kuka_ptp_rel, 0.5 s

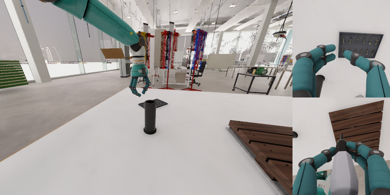R joints 110 71 -62 103 -75 103 -28, 477 -206 287, 0 -1 -100, -3 -100 1, 19, tips 0 -18 143, 12 19 145, -12 18 146. L joints 114 50 -110 62 -64 64 -5, 645 228 81, 6 -4 -100, 83 -55 7, 16, tips 0 13 139, 12 -20 143, -12 -20 143. Torso joints 422. Base. Head 20 20. Camera 189 32 236, 88 33 -34, 35 -94 0

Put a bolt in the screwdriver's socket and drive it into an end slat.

R: PTP_REL {A1 -6.08, A2 15.15, A3 2.69, A4 6.03, A5 2.20, A6 -1.29, A7 -10.82}
R: GRIP(3.9)
R: SET_middle({middle_x 0.0, middle_y -0.2, middle_z -1.0})
L: PTP_REL {A1 -0.78, A2 -0.65, A3 0.01, A4 -0.80, A5 0.18, A6 -0.14, A7 -0.32}
L: GRIP(0.0)
L: SET_thumb({thumb_x 0.0, thumb_y -8.8, thumb_z -16.5})
L: SET_index({index_x 0.0, index_y 14.2, index_z -21.0})
L: SET_middle({middle_x 0.0, middle_y 14.6, middle_z -20.8})
SET_torso({t1 2.6})
